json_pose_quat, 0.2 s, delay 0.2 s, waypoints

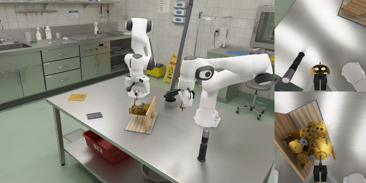R 407 -31 216, -1 1 -100, 12 -99 -1, 3. L 452 379 293, -2 -5 -100, -70 -71 5, 2. Camera 1508 967 858, -68 -62 -39, -68 73 3
{"right": {"position": [0.407, -0.031, 0.216], "rotation": [0.006, -0.998, -0.061, 0.003], "gripper": 0.003}, "left": {"position": [0.452, 0.379, 0.293], "rotation": [0.027, 0.926, -0.377, -0.001], "gripper": 0.002}}

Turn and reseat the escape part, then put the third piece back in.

{"right": {"position": [0.407, -0.031, 0.218], "rotation": [0.003, -0.986, -0.165, 0.003], "gripper": 0.000}, "left": {"position": [0.452, 0.379, 0.294], "rotation": [0.026, 0.925, -0.378, 0.000], "gripper": 0.000}}
